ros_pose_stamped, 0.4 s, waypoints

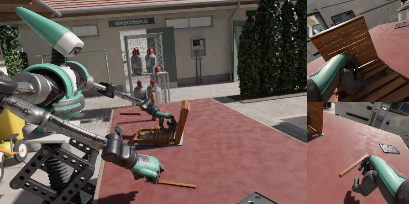R 393 -377 53, -2 40 -92, 100 0 -2, 13, tips 17 27 106, 17 67 108, 6 44 74, -10 40 66, -22 39 59. L 571 61 41, 14 -39 -91, -90 33 -28, 4, tips 18 -33 107, 19 -60 108, 6 -44 74, -10 -40 65, -22 -39 59. Base. Camera 357 -1045 481, 11 97 -22, 99 -14 -9
right_pose: {position: {x: 0.3925, y: -0.3765, z: 0.0528}, orientation: {x: -0.694, y: -0.691, z: -0.138, w: 0.150}}
right_gripper: {position: 0.0131}
right_thumb: {thumb_x: 0.0169, thumb_y: 0.0270, thumb_z: 0.1063}
right_index: {index_x: 0.0172, index_y: 0.0668, index_z: 0.1080}
right_middle: {middle_x: 0.0064, middle_y: 0.0435, middle_z: 0.0738}
right_ring: {ring_x: -0.0100, ring_y: 0.0404, ring_z: 0.0659}
right_little: {little_x: -0.0216, little_y: 0.0393, little_z: 0.0590}
left_pose: {position: {x: 0.5705, y: 0.0611, z: 0.0405}, orientation: {x: 0.542, y: -0.813, z: 0.208, w: 0.050}}
left_gripper: {position: 0.0035}
left_thumb: {thumb_x: 0.0181, thumb_y: -0.0334, thumb_z: 0.1068}
left_index: {index_x: 0.0187, index_y: -0.0604, index_z: 0.1083}
left_middle: {middle_x: 0.0064, middle_y: -0.0435, middle_z: 0.0740}
left_ring: {ring_x: -0.0097, ring_y: -0.0395, ring_z: 0.0654}
left_little: {little_x: -0.0215, little_y: -0.0389, little_z: 0.0593}
base: {forward: 0.0000, left: 0.0000, turn_left: 0.000}

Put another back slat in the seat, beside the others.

right_pose: {position: {x: 0.3921, y: -0.3846, z: 0.0529}, orientation: {x: -0.693, y: -0.693, z: -0.134, w: 0.148}}
right_thumb: {thumb_x: 0.0169, thumb_y: 0.0269, thumb_z: 0.1063}
right_index: {index_x: 0.0171, index_y: 0.0668, index_z: 0.1080}
right_middle: {middle_x: 0.0064, middle_y: 0.0437, middle_z: 0.0732}
right_ring: {ring_x: -0.0100, ring_y: 0.0401, ring_z: 0.0655}
right_little: {little_x: -0.0215, little_y: 0.0392, little_z: 0.0587}
left_pose: {position: {x: 0.5667, y: 0.0625, z: 0.0471}, orientation: {x: 0.542, y: -0.813, z: 0.208, w: 0.050}}
left_gripper: {position: 0.0040}
left_thumb: {thumb_x: 0.0180, thumb_y: -0.0335, thumb_z: 0.1068}
left_index: {index_x: 0.0187, index_y: -0.0604, index_z: 0.1082}
left_middle: {middle_x: 0.0063, middle_y: -0.0437, middle_z: 0.0736}
left_ring: {ring_x: -0.0097, ring_y: -0.0400, ring_z: 0.0656}
left_little: {little_x: -0.0215, little_y: -0.0390, little_z: 0.0601}
base: {forward: 0.0000, left: -0.0001, turn_left: 0.000}
